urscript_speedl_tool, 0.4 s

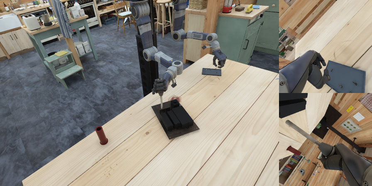R -9 569 735, -98 7 -20, 20 -2 -98, 0, tips 36 63 103, 20 35 71, 5 34 70, -9 31 65, -22 31 61. L 542 748 1172, 0 100 0, -47 0 88, 3, tips 17 -34 107, 18 -60 108, 6 -44 74, -10 -40 66, -21 -39 59. Base. Camera 1562, -7 62 78, 99 12 0

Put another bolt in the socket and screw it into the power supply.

speedl(in_tool([0.000, 0.000, 0.000, 0.00, 0.00, 0.00]), a=5) # right
rq_move(255) # right
set_thumb([0.000, 0.000, 0.000]) # right
set_index([0.000, 0.000, 0.000]) # right
set_middle([0.000, 0.000, 0.000]) # right
set_ring([0.000, 0.000, 0.000]) # right
set_little([0.000, 0.000, 0.000]) # right
speedl(in_tool([-0.002, -0.001, 0.049, 0.02, 0.00, -0.12]), a=5) # left
rq_move(248) # left
set_thumb([0.000, 0.000, 0.000]) # left
set_index([0.000, 0.000, 0.000]) # left
set_middle([0.000, 0.000, 0.000]) # left
set_ring([0.000, 0.000, 0.000]) # left
set_little([0.000, 0.000, 0.000]) # left
set_base([0.000, 0.000, 0.000])
